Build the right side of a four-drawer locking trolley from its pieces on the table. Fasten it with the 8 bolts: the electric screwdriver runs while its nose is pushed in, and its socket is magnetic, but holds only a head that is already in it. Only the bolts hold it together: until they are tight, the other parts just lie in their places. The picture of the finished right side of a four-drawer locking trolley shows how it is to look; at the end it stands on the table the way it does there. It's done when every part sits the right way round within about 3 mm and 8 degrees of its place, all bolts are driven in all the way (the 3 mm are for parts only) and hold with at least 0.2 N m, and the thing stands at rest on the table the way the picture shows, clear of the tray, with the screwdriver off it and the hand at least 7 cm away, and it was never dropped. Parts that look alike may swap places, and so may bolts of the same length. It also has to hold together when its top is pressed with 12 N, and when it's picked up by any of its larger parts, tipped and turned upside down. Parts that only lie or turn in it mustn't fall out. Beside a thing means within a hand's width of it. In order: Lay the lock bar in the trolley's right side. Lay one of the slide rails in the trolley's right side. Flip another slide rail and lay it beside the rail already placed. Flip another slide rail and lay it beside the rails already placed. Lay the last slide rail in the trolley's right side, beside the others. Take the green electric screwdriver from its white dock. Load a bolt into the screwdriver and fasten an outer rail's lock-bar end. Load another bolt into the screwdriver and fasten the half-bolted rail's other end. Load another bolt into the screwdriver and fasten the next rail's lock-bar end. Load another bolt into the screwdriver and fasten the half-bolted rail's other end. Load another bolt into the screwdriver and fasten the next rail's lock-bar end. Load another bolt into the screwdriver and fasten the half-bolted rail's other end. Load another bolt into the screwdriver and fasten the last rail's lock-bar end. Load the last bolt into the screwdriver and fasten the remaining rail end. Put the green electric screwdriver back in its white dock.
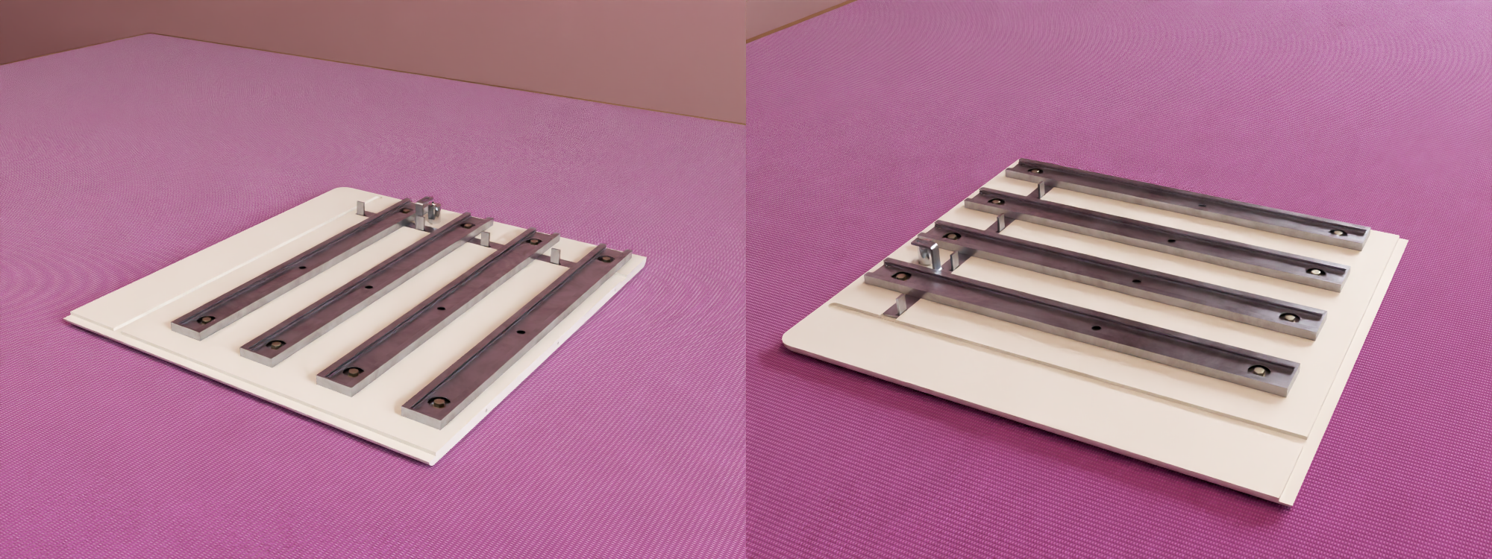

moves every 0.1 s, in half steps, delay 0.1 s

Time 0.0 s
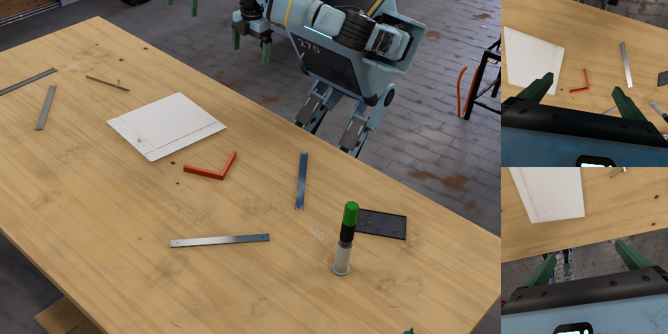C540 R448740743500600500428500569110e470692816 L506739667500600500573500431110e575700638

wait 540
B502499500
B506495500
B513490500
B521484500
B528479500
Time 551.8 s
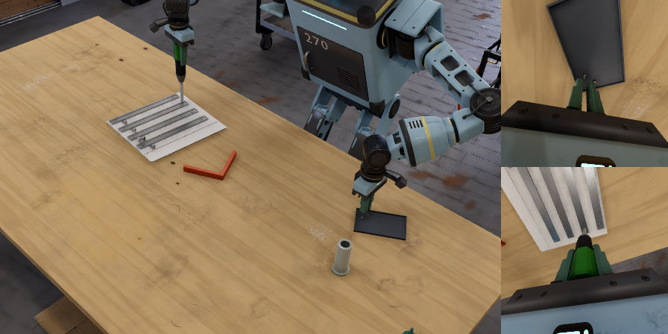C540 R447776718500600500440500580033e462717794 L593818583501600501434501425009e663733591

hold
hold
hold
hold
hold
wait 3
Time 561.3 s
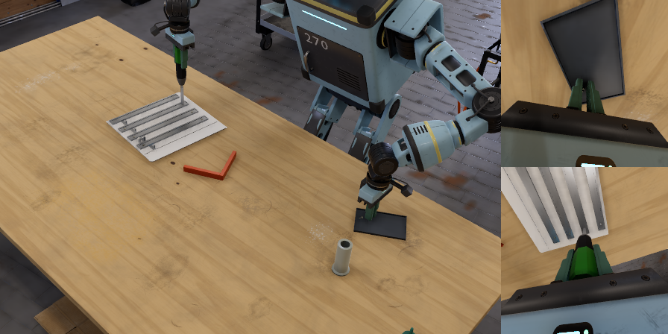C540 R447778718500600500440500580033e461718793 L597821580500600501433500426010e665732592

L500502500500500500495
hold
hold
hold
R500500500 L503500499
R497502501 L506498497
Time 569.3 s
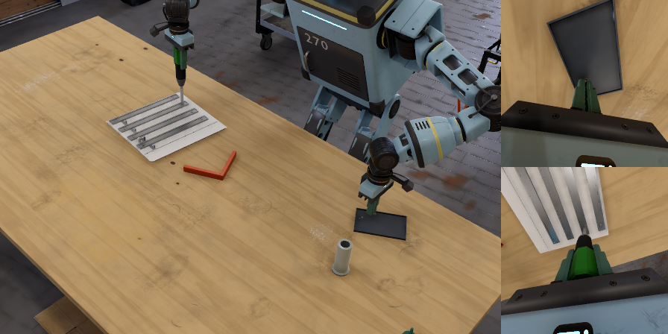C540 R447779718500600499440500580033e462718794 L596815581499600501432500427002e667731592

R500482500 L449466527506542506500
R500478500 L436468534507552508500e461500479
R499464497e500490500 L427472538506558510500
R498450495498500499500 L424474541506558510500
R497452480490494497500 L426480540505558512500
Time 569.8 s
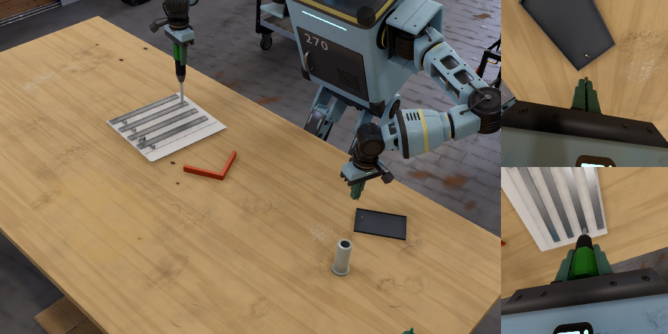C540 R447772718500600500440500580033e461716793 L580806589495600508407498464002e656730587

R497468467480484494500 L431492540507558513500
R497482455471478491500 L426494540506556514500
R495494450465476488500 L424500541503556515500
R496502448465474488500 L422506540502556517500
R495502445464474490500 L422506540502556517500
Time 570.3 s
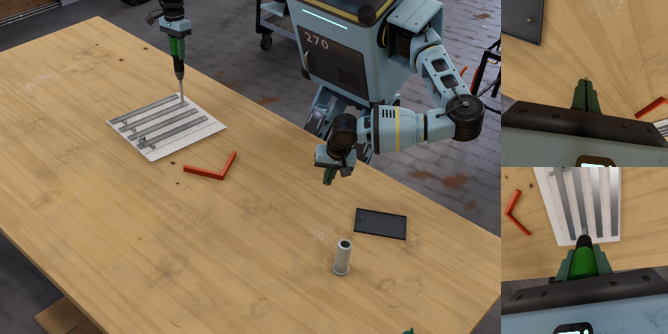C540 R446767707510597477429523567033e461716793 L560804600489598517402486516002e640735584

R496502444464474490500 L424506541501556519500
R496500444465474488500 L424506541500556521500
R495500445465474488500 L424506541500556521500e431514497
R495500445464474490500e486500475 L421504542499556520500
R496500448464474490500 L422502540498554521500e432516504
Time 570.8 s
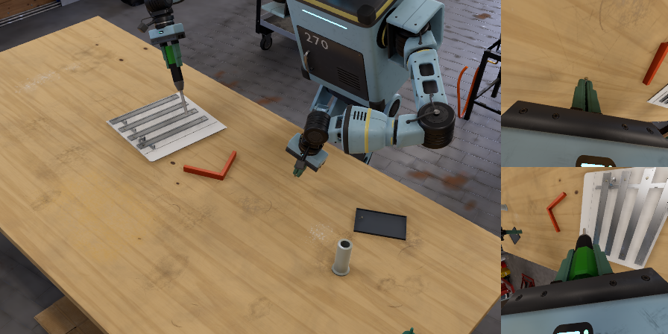C540 R445768692529583453420548536032e459718788 L539806610483595525427470562002e621740583

R496496452464474490500e483500468 L423498538498554526500
R503510461473478490500 L427506543497554523500
R501496460478486495500 L421494542495554527500
R510514469488492496500 L424504545496552525500
R512518473 L425508544495552527500
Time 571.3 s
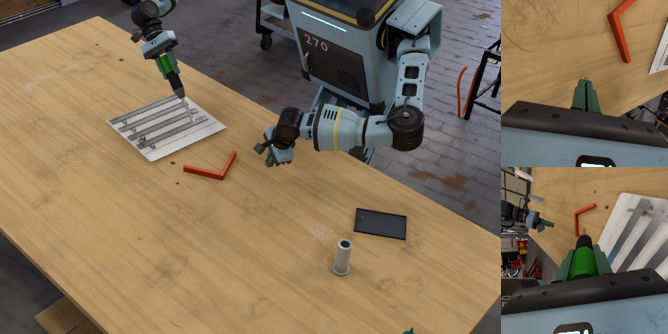C540 R445769680544567440420560507033e455719780 L518806621477592533475462589002e603745587

R510514481 L422506545494552528500
R506506489 L423502543494550528500
L423500543493550530500
L423502543492550532500
L422502540492550532500
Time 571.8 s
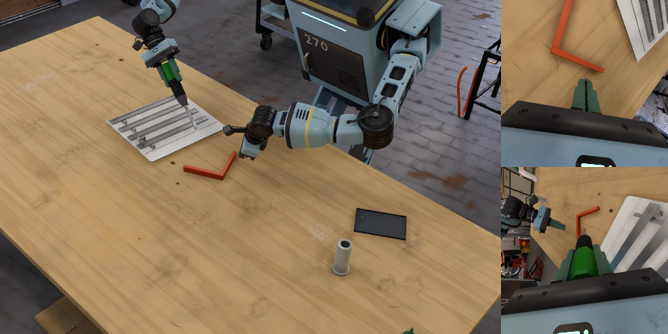C540 R446772676545566440420560506033e454720778 L497806633471587541528467590002e586750596

R500498500 L421500537490550531500
L423502538489548533500
L427504538489544533500
R500498500498500499500 L440504532491536529500
L456502522492528523500
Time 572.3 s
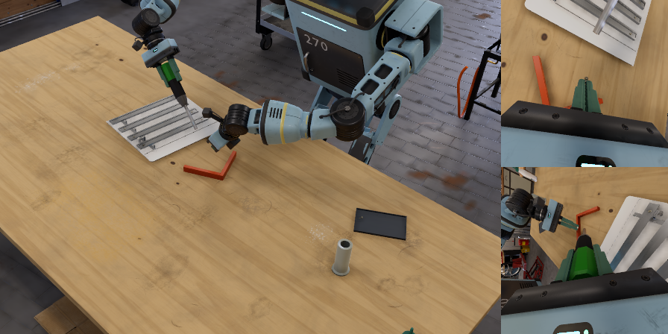C540 R446772676545566440420560506033e454720778 L476807644466581548571489570002e570753609

L469500515494520515500
R502498501 L480500512497512510500
L490500506499506506500
hold
L501500498500500500500
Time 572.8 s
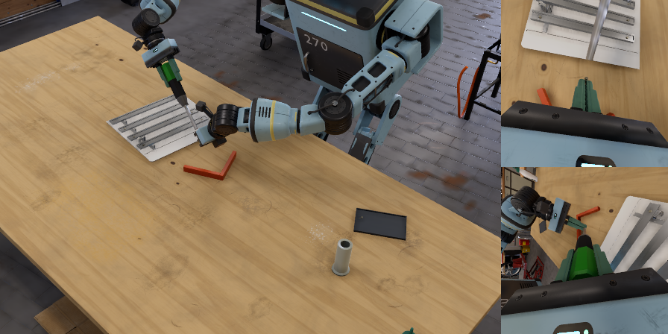C540 R446772676545566440420560506033e454720778 L470807647463579550580500560002e566753614

hold
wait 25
R500500500
R505504496
R509512491
R513518489
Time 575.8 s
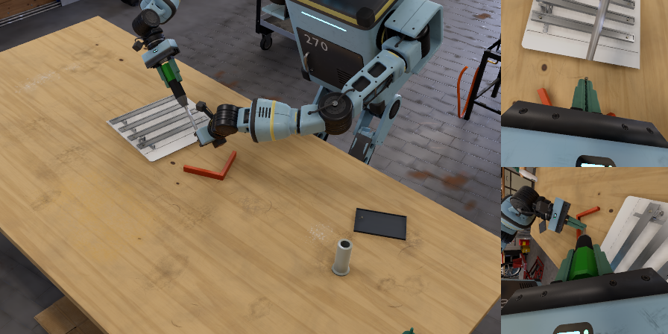C540 R447773676545566440420560506033e454720777 L470807647464579550580499560002e566753614

R513520489
R512516490
R509510491
R506506494 L500498500
R505504496
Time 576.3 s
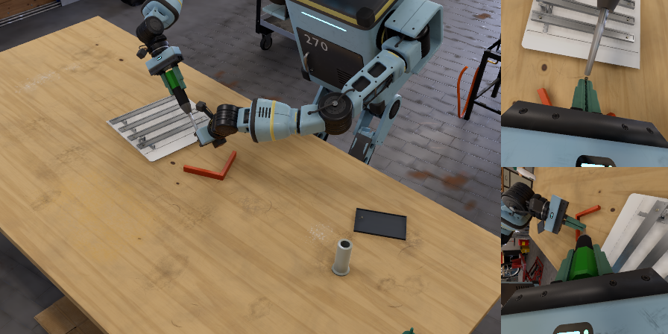C540 R450777673545566440420560506033e453722775 L470807647464579550580499560002e566753614

R505504496
R505502496
R505500496
R505498496
hold
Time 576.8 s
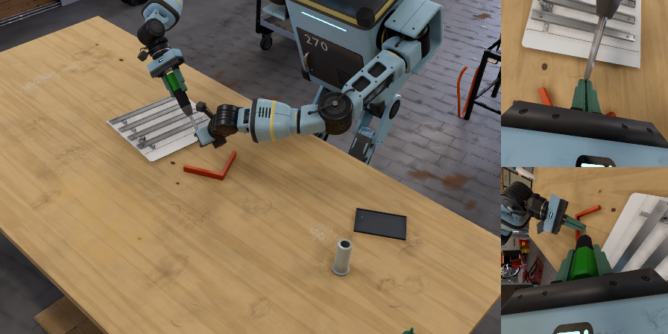C540 R451778672545566440420560506033e453722775 L470808646464579549580499560002e566753614

R505496496501500498500
R506494492505504498500
R510490490513508498500
R513486484519514499500
R514482482524518497500e494468474
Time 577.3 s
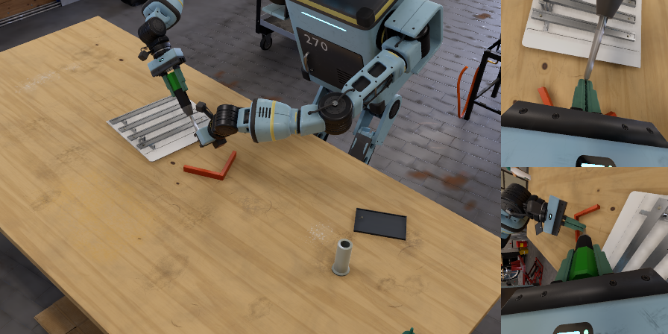C540 R452777671542571443421559514033e452719773 L470808646464579549580499560002e566753614

R515480481526520498500
R514482482525522495500
R508492489522524489500
R504498497516528483500
R502502501513532480500
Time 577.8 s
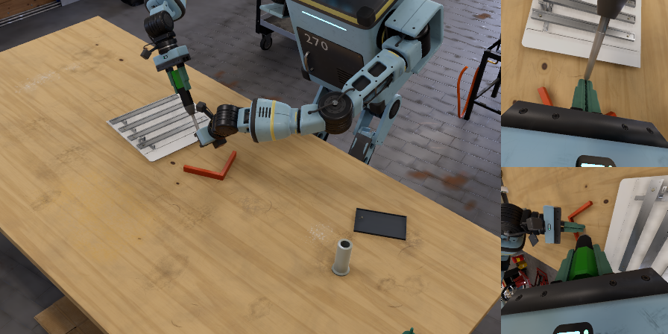C540 R454772667536581453429557543033e451713767 L470808646464579549580499560002e566753614

R502502501513532480500
R503502499515532481500
R503502499515532481500
R503502499512530482500
R503500499512530482500
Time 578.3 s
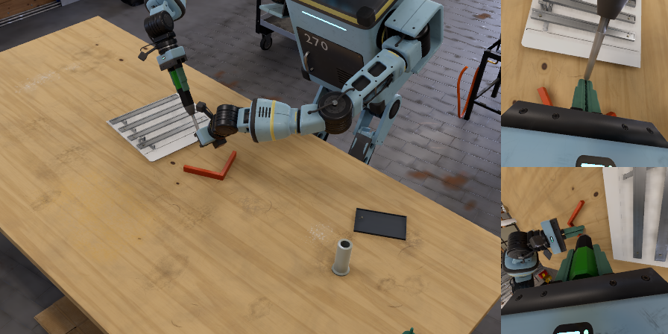C540 R454773667536580452456560567033e451712767 L470808646464579549580499560002e566753614

R501500498515532481500e499488493
R501500498515532481500
R501500498513532480500
R501498498512532482500
R501500498512530482500
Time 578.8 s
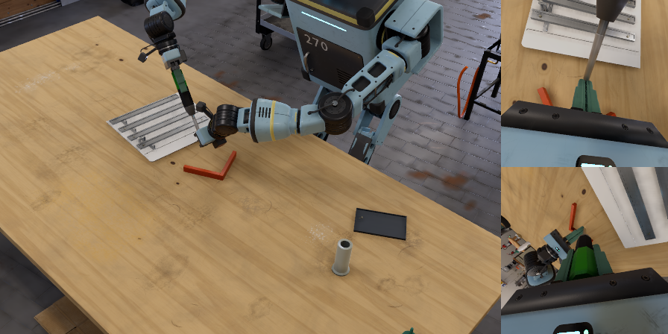C540 R454773667536580452489554583033e451710766 L470808646464579549580499560001e566753614

R501500498511528483500
R502500501509522487500
R502500501505514491500
R502500501503508495500
R500498500
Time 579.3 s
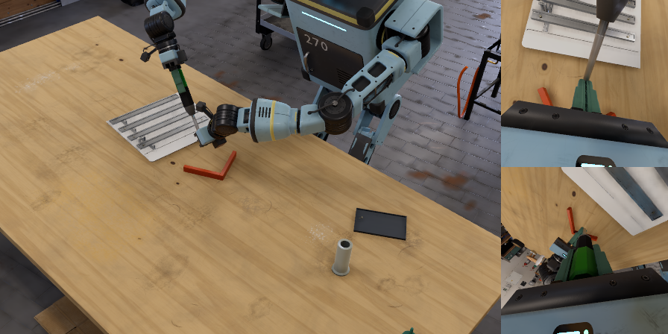C540 R455773667536580452511547588033e451710766 L470807646464579549580499560001e566753614

hold
hold
hold
hold
hold
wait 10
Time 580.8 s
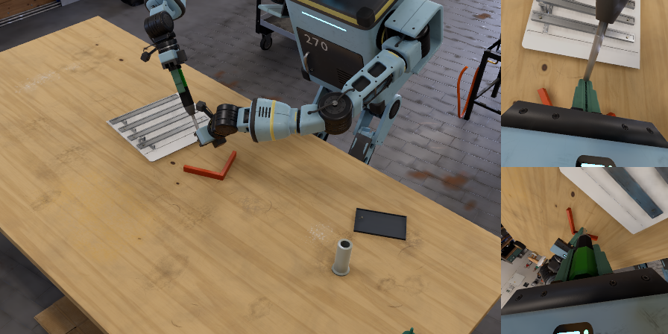C540 R455773667536580453512546588033e451710766 L470807647464579550580499560001e566753614

hold
hold
hold
hold
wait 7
L502500501500500500514
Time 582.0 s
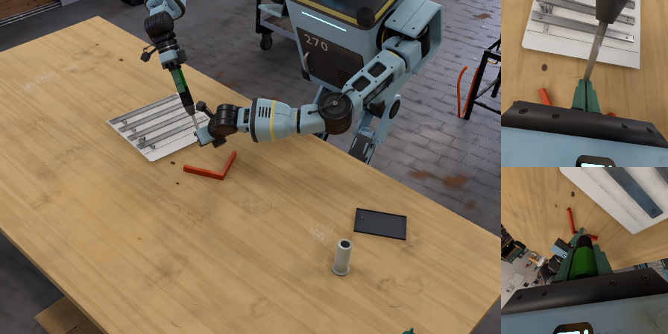C540 R455773667536580453512546588033e451710766 L470807647464579550580499560001e566753614

L502500501500500500509
L500502500
hold
R499494502500502500500 L501496498
R496486507 L506488494
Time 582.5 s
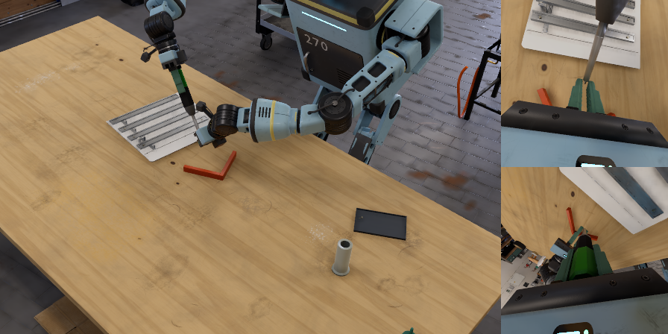C540 R455773667536580453512546588033e451709766 L470807647464579550580499560010e566753614

R489478512 L512480486
R482470517500498500500e504488514 L520478479497504501500
R468472522502494505500 L535480473496512503500
R447480524507486513500 L554490467492524502500
R426490529513478518500 L574502460488534505500
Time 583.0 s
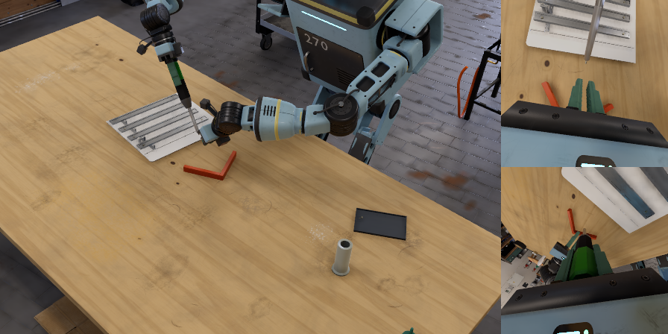C540 R449767672535582455509545589033e452707768 L476803641466580550584502555010e573751606

R409490531515470524500 L586504453485544508500
R398490534517468527500e497480455 L595506449483548507500
R394490534519468528500 L598504448483550507500e560486455
R391488535519468528500e498482444 L599506446483550507500
R394494537519468528500 L602516448484550505500
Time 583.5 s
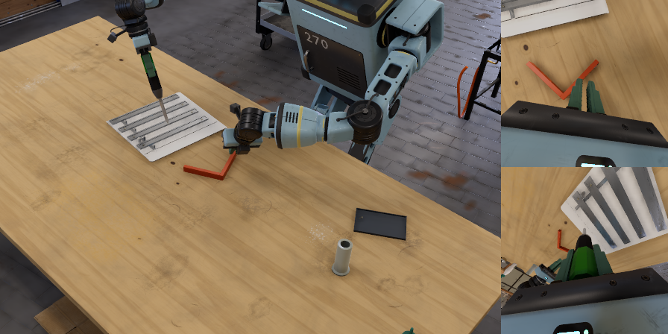C540 R423765680524594477475529592033e451704755 L500804629480585548598514515010e589749594

R394478532516468529500 L598500443482550508500
R400492535517468527500 L603510444481550506500
R409496531516470525500 L601508443481550506500
R431506522514476521500 L598506443483550507500
R455520512509484514500 L598506443483548507500
